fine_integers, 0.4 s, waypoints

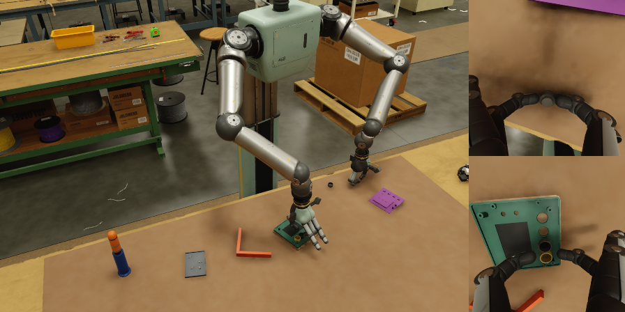R 531 -258 39, 7 2 -100, 99 13 7, 30, tips 0 -25 129, 23 98 133, 0 23 131, -23 101 131. L 416 185 1, -1 6 -100, 11 -99 -6, 23, tips 0 22 129, 23 -103 129, 0 -19 130, -23 -103 129. Base. Camera 1294 -1003 1190, -69 42 -59, 55 84 -5
53100,-25759,3935,20420,23303,899,2999,0,-2518,12870,2303,9768,13345,0,2251,13106,-2303,10093,13073,41574,18539,149,-30755,-1746,98,2272,0,2158,12874,2303,-10261,12895,0,-1883,13020,-2303,-10257,12910,0,0,0

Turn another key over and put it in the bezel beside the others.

53099,-25754,3935,20418,23303,895,2953,0,-2533,12886,2303,10233,12877,0,2328,13098,-2303,10317,12932,41575,18580,164,-30759,-1748,100,467,0,1879,12752,2303,-9861,13245,0,-1265,12826,-2303,-9857,13260,-1,1,1
